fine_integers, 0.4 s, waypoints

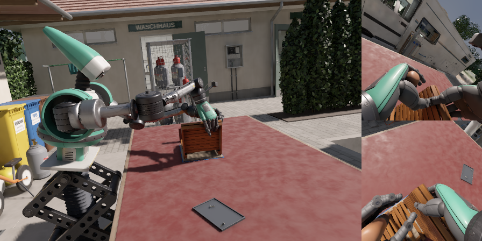R 635 -8 165, 5 46 -89, 36 -83 -42, 0, tips 27 48 123, 19 70 123, 3 52 127, -12 52 119, -28 102 103. L 677 26 195, 5 -97 -24, -100 -4 -3, 41, tips 11 -7 124, 21 -62 126, 4 -63 125, -13 -63 121, -28 -65 109. Base. Camera 359 -1144 481, 12 97 -22, 99 -14 -9
63531,-773,16535,-26285,-4766,-1859,0,2723,4808,12316,1874,7003,12255,333,5191,12693,-1194,5192,11932,-2816,10250,10314,67676,2648,19549,14125,-13836,11321,4057,1108,-700,12407,2072,-6246,12561,392,-6268,12509,-1276,-6282,12135,-2753,-6468,10938,0,0,0

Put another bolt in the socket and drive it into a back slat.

63498,-371,16584,-26339,-4961,-1856,0,2283,8716,9797,2049,5546,12037,539,3374,11736,-1192,5256,11953,-2809,10299,10314,67540,2112,19329,14064,-13816,11389,2557,1499,-3205,12444,2076,-6233,12489,393,-6274,12514,-1274,-6326,12115,-2772,-6472,10934,-10,-1,0
